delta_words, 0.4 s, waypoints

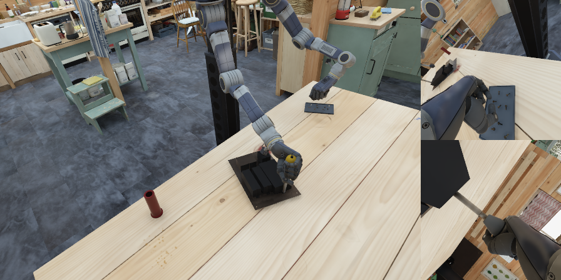R 175 647 551, -31 19 -93, 94 19 -28, 0, tips 36 65 102, 20 36 72, 6 34 71, -8 29 66, -21 29 66. L 501 752 1202, 1 100 0, 97 -1 25, 3, tips 18 -34 106, 18 -61 108, 6 -43 74, -10 -40 66, -21 -39 60. Base. Camera 1562, -7 62 78, 99 12 0

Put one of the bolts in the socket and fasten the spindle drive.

R left 1 up 1 away 1 tipaway 0t498506496i500505479m499510487r498514491l498509479 L right 0 open 1t500500500i500500500m500500500l500500500 B500500500
